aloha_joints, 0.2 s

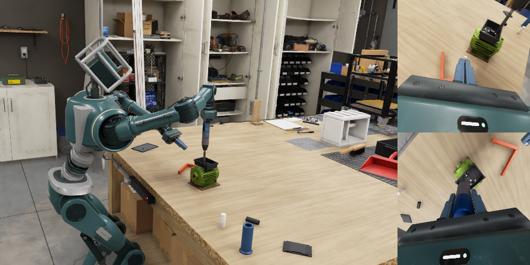R joints 116 36 -102 84 -70 96 -113, 506 -194 273, 1 0 -100, 35 94 0, 35. L joints 89 46 -107 109 -115 13 20, 513 31 131, 44 -76 -49, -87 -50 0, 2. Torso joints 320. Base. Camera -424 -1723 795, 48 83 -28, 87 -49 6
[1.545, 0.796, -1.875, 1.896, -2.015, 0.218, 0.351, 0.01, 2.019, 0.636, -1.780, 1.472, -1.227, 1.671, -1.973, 0.32, 0.320, 0.000, 0.000, 0.000]

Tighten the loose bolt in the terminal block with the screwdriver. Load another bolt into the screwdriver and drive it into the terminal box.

[1.602, 0.765, -1.942, 1.849, -1.575, 0.144, -0.075, 0.00, 2.016, 0.634, -1.780, 1.467, -1.224, 1.671, -1.976, 0.00, 0.316, 0.000, 0.000, 0.000]
